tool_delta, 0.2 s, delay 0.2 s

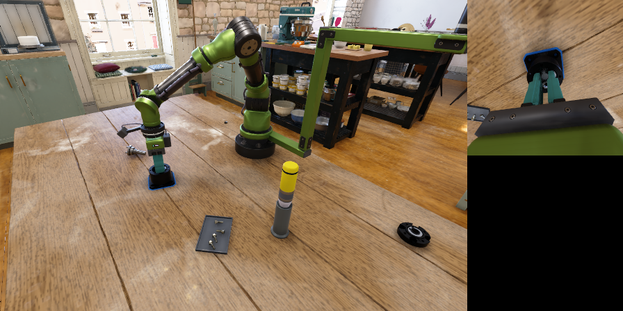R -239 439 634, -1 100 0, -32 0 95, 15. Camera 494, 1 52 85, 100 -1 0

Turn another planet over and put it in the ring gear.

R499501501500500491485
